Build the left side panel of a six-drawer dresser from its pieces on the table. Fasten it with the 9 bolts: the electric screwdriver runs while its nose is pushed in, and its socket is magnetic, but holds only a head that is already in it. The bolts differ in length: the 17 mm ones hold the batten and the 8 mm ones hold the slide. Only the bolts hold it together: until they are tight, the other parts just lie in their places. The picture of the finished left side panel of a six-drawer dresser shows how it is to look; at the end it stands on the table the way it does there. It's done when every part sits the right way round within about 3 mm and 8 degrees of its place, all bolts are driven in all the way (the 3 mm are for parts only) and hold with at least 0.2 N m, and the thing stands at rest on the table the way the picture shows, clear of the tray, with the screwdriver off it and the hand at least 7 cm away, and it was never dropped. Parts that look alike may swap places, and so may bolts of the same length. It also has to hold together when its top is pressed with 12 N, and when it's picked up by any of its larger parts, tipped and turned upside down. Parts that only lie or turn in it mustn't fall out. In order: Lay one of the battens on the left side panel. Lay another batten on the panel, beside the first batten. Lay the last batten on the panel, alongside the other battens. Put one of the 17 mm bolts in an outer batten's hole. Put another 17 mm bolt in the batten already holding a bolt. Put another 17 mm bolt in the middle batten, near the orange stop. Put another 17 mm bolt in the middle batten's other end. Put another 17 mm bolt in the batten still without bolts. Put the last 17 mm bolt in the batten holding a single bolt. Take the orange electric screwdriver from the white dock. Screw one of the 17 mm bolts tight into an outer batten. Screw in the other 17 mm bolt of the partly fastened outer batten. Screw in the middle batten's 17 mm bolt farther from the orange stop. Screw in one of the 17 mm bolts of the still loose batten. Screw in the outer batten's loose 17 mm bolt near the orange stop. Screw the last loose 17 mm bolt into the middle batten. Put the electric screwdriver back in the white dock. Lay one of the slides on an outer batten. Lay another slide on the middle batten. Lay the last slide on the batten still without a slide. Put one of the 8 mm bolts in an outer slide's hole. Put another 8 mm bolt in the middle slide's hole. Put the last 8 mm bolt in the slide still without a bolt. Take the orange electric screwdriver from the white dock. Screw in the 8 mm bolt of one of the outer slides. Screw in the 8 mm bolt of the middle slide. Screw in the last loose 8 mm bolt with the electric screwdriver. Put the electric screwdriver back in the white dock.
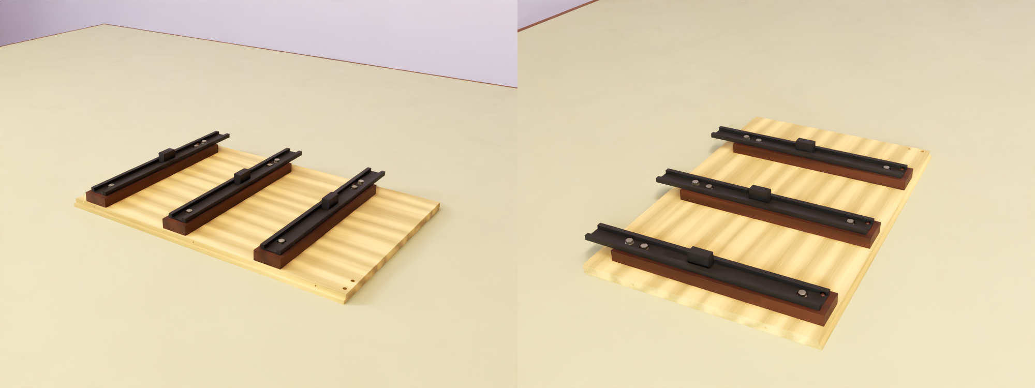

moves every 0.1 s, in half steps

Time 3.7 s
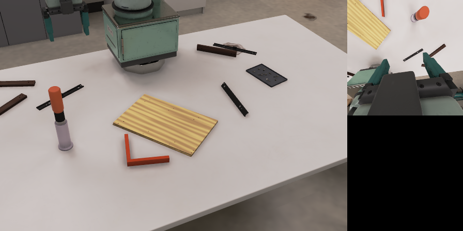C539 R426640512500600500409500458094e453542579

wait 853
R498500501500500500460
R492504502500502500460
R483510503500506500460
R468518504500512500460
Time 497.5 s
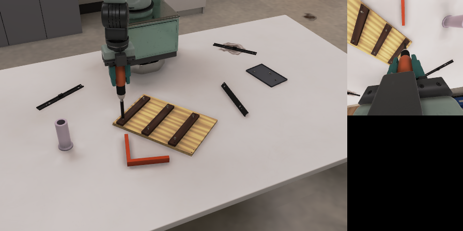C539 R463679510500600500405500468035e462554557

hold
hold
hold
hold
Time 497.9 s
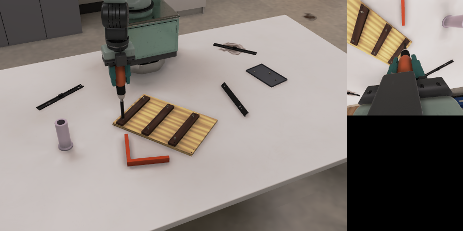C539 R463679510500600500405500468035e462554557

hold
hold
hold
hold
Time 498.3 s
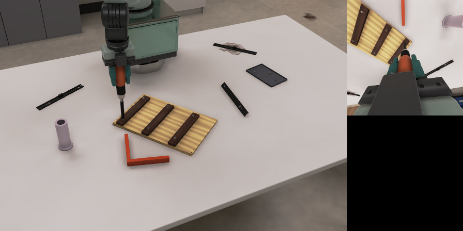C539 R463679510500600500405500468035e462554557

hold
hold
hold
hold
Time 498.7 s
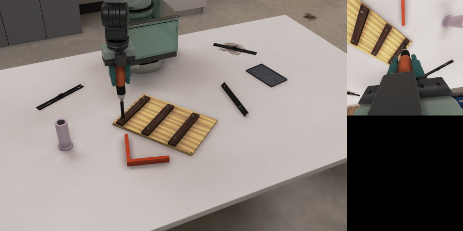C539 R463679510500600500405500468035e462554557

hold
hold
hold
hold
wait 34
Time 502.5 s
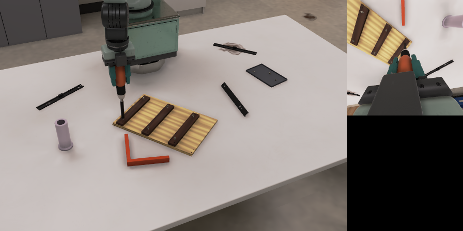C539 R463679510500600500405500468035e462554557

hold
hold
hold
hold
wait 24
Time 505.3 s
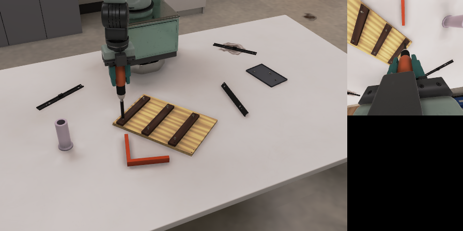C539 R463679510500600500405500468035e462554557

hold
hold
hold
hold
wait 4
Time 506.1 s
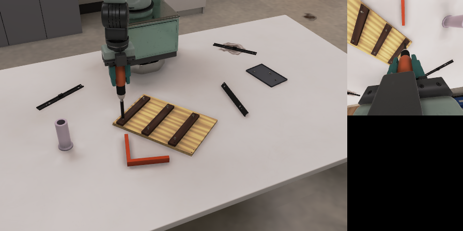C539 R463679510500600500405500468035e462554557

hold
hold
hold
hold
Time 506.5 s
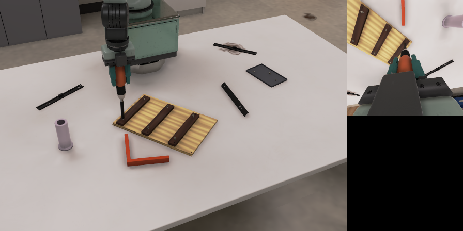C539 R463679510500600500405500468035e462554557

hold
hold
hold
hold
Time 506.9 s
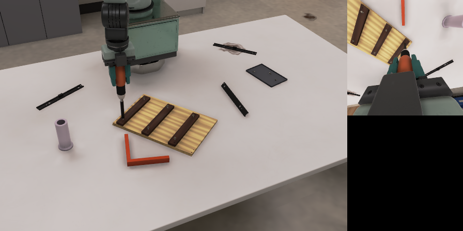C539 R463679510500600500405500468035e462554557

hold
hold
hold
hold
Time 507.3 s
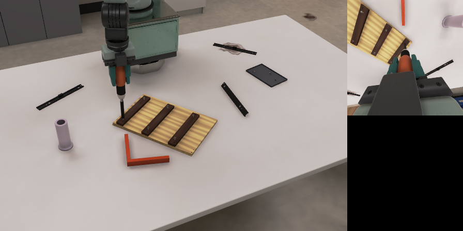C539 R463679510500600500405500468035e462554557

hold
hold
hold
hold
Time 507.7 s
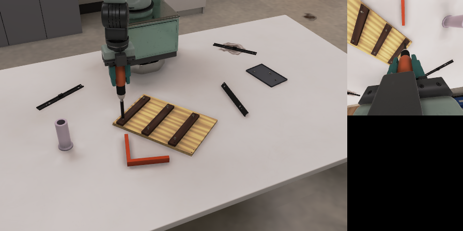C539 R463679510500600500405500468035e462554557

hold
hold
hold
hold
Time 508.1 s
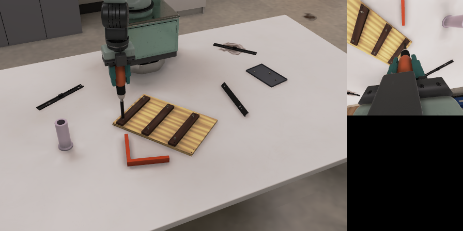C539 R463679510500600500405500468035e462554557

hold
hold
hold
hold
